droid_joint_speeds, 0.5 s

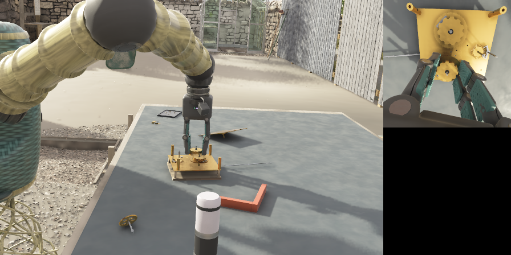R joints 155 64 24 128 -73 -73 -8, 552 -373 65, 1 -1 -100, -82 58 -2, 35. Torso joints 427. Camera -59 -1350 428, 50 83 -26, 86 -51 5

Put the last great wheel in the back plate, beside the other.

[-0.01, -0.01, 0.00, -0.01, 0.01, 0.00, -0.01, 0.55, 0.000]
